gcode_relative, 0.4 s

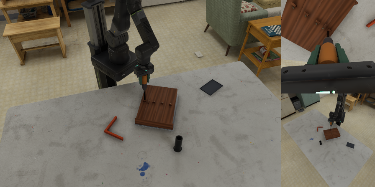R 402 -101 232, 0 0 -100, -32 -95 0, 37. Base. Camera 1118 -838 1172, -50 49 -71, 72 69 -3

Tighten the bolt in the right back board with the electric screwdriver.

G91 G1 X-0.6 Y0.6 Z-5.4 A0.0 B0.0 C0.0 S0.0
